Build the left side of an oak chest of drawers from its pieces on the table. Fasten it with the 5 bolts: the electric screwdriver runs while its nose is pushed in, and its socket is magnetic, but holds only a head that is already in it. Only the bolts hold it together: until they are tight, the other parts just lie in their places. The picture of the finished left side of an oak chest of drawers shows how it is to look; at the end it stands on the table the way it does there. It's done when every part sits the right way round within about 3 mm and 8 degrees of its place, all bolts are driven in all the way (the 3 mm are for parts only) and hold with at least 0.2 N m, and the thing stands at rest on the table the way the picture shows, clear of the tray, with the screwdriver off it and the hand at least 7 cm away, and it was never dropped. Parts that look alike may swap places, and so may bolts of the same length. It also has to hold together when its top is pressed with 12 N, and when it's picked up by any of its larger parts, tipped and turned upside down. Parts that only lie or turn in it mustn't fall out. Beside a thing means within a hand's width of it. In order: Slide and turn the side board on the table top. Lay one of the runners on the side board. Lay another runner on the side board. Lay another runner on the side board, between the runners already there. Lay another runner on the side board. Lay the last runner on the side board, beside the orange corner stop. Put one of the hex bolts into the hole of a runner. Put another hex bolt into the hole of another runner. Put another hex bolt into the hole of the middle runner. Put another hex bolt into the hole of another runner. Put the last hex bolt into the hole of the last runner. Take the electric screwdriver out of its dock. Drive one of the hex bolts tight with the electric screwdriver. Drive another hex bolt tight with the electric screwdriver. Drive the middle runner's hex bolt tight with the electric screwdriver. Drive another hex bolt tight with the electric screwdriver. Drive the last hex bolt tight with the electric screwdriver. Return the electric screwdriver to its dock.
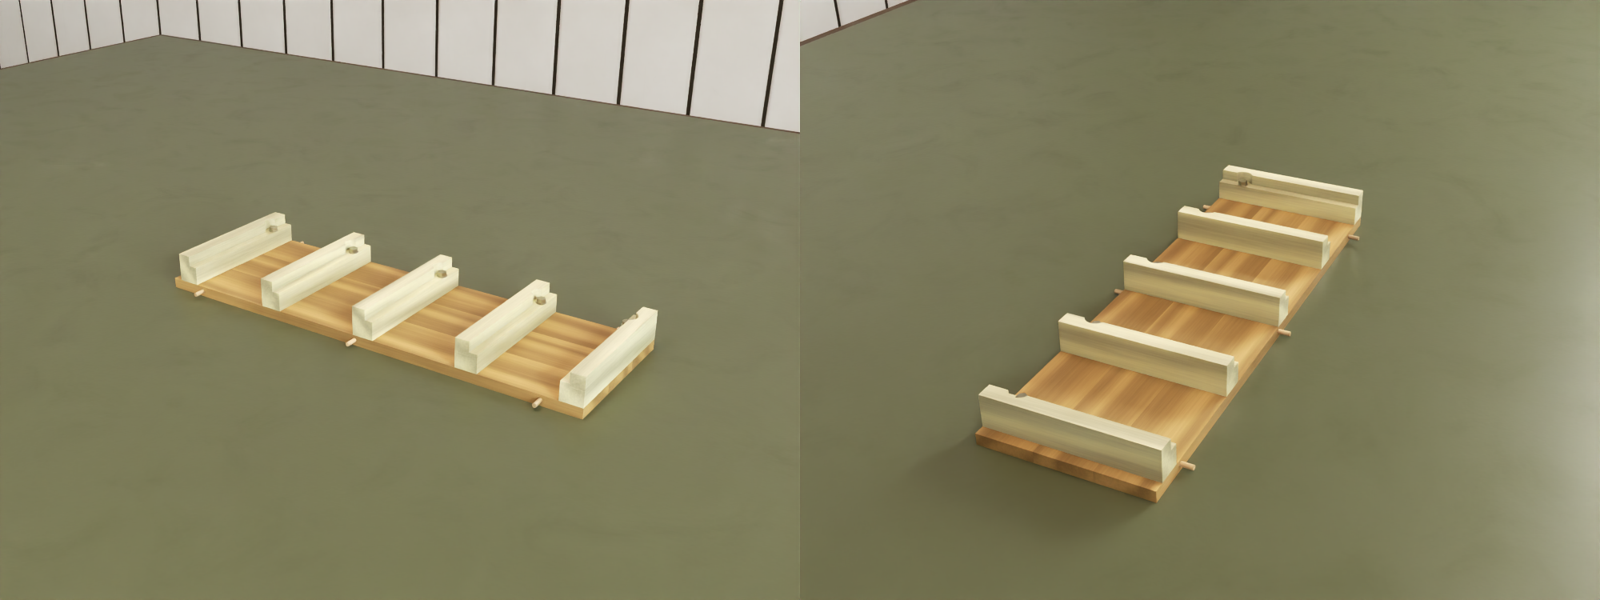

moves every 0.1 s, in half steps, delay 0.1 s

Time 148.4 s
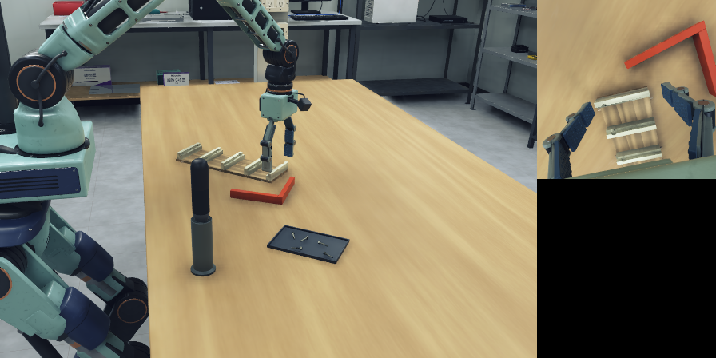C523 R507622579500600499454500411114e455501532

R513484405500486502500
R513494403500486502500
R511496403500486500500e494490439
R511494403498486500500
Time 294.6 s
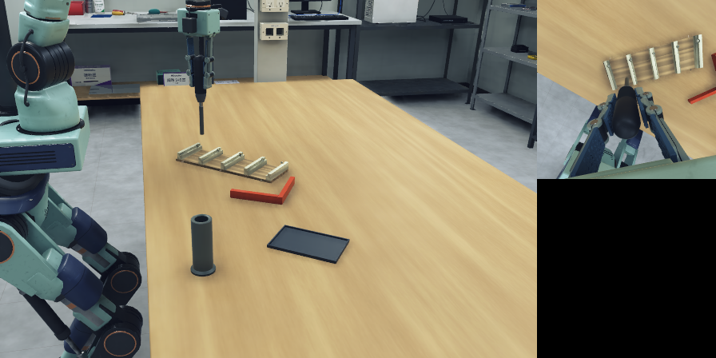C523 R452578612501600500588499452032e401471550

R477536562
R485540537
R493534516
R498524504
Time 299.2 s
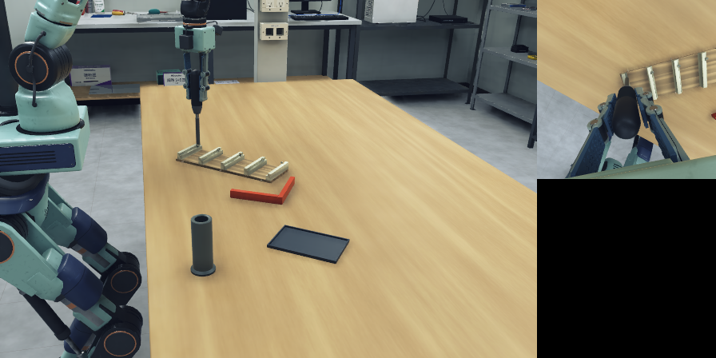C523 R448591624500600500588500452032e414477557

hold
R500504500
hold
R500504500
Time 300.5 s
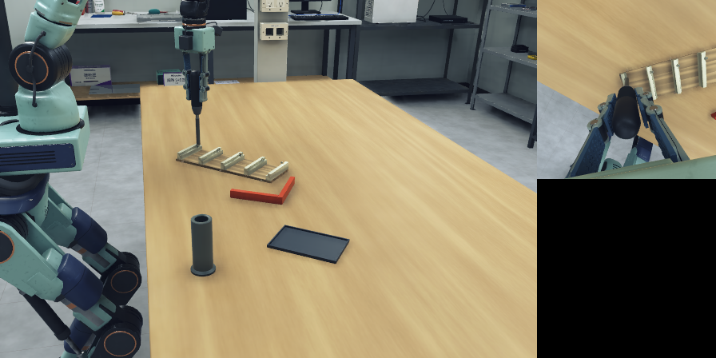C523 R448591624501600500588499452032e414477557

hold
hold
hold
hold
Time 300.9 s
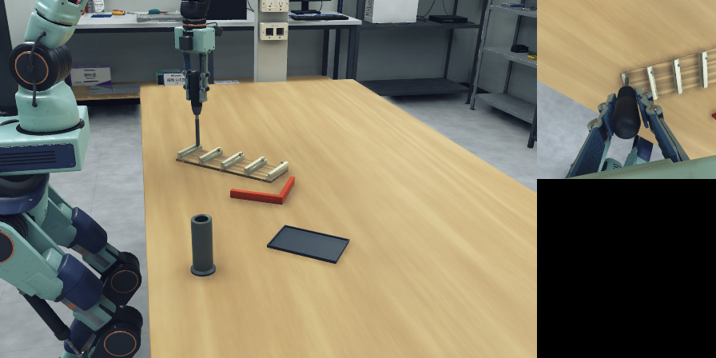C523 R448592624500600500588500452032e414477557

hold
hold
hold
hold
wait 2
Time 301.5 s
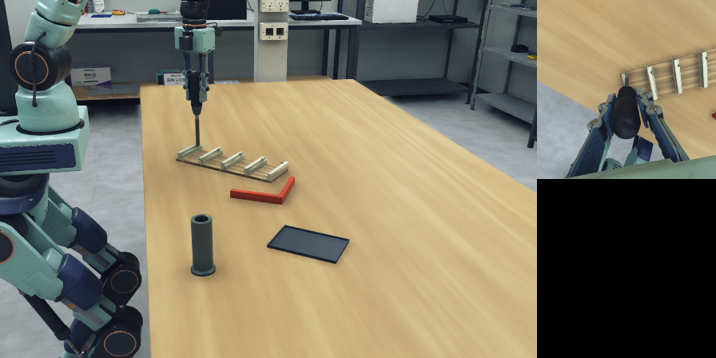C523 R448592624501600500588500452032e414477557

hold
hold
R502500500
R502498500
R500496500
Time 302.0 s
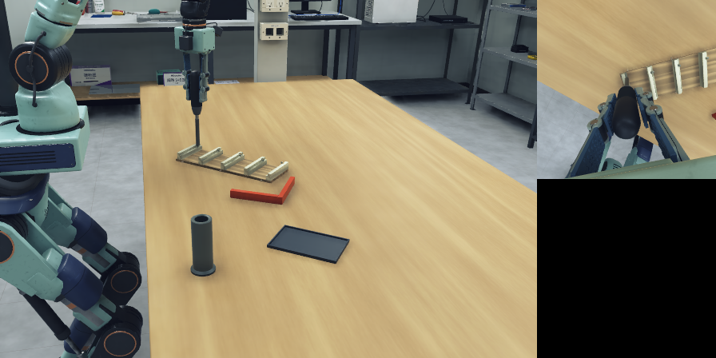C523 R448592624500600500588500452032e414477557

R500494500
R500490500
R500490500
hold
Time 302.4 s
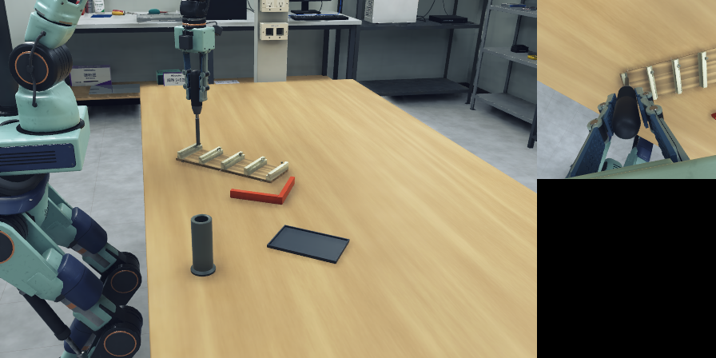C523 R448591624501600500588499452032e413477557

R500496502
hold
R500496500
hold
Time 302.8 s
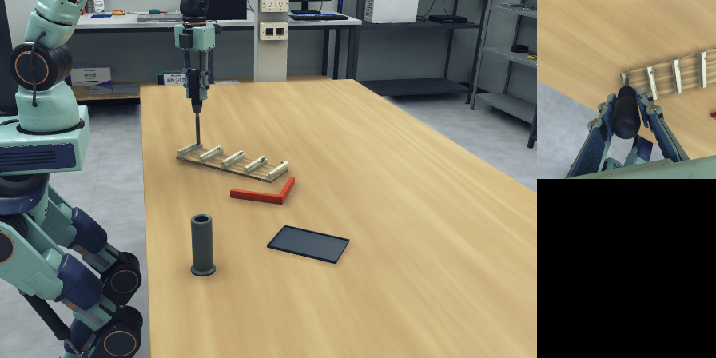C523 R448590625501600500588499452032e413476557

hold
hold
hold
hold
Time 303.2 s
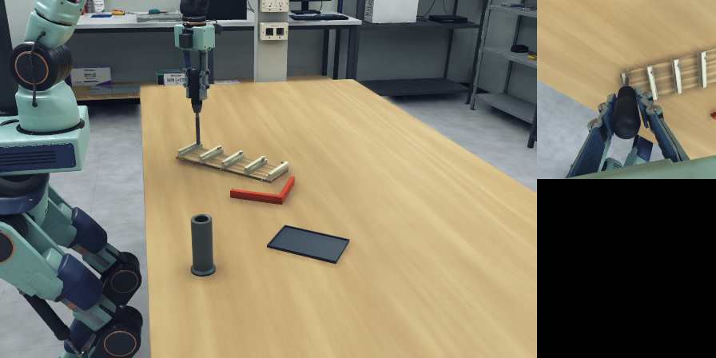C523 R448590624501600500588499452032e413476557

hold
hold
hold
hold
hold
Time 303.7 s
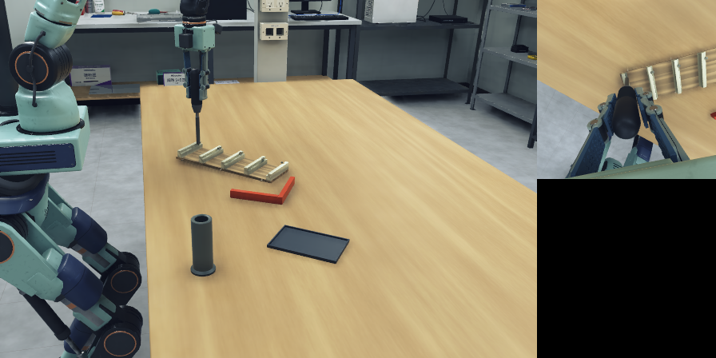C523 R448590624501600500588499452032e413476557

hold
hold
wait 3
R500494500
R500490500
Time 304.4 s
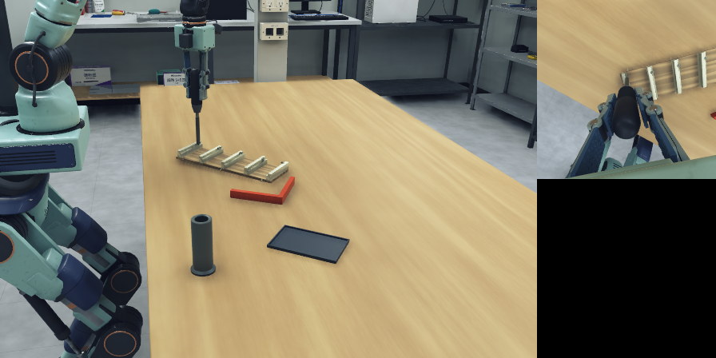C523 R448590624501600500588499452032e413476557

hold
hold
hold
R500500500
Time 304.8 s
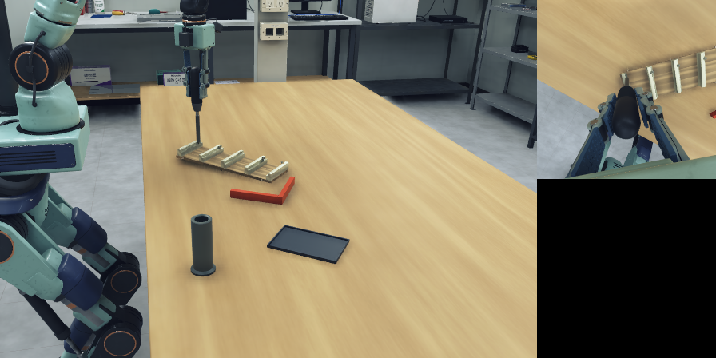C523 R448589624501600500588499452032e413476557

hold
R500500498
hold
R500498500
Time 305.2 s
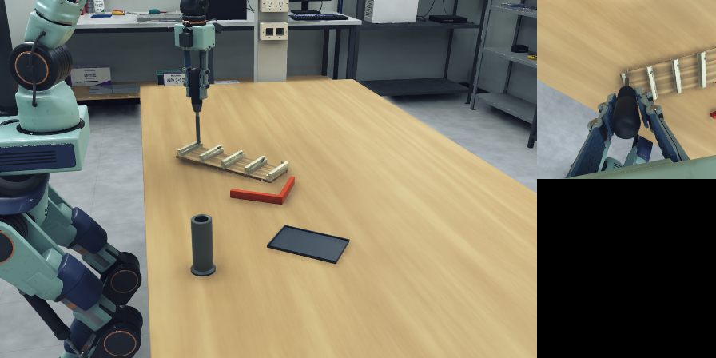C523 R448590624501600500588499452032e413476557

hold
hold
hold
hold
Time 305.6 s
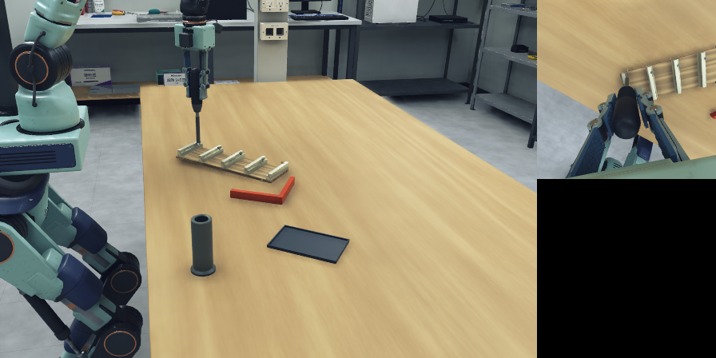C523 R448590624501600500588499452032e413476557

hold
hold
hold
hold
hold
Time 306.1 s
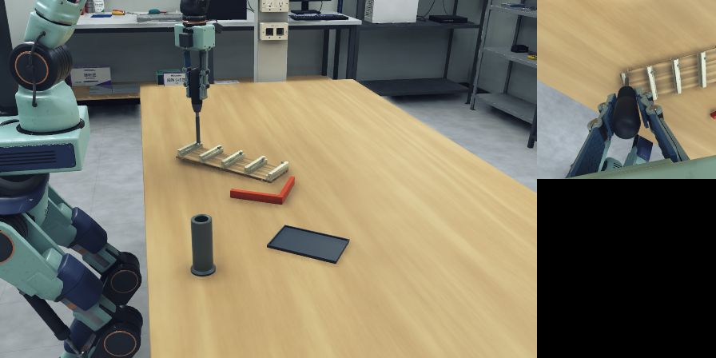C523 R448590624501600500588499452032e413476557

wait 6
R500498500
R500502500
R500508500
R500510500
R500508498
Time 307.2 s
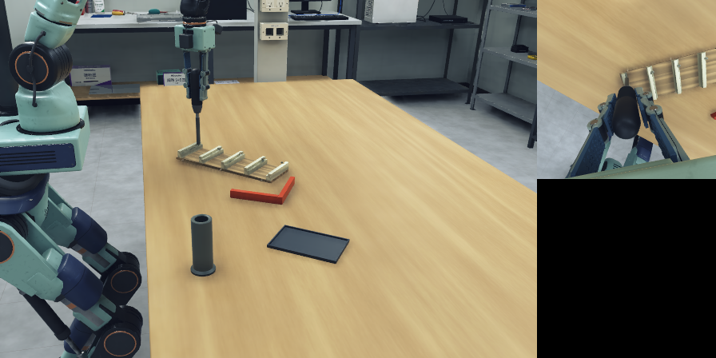C523 R448591624501600500588499452032e413477557

R500508498
R500512498
hold
hold
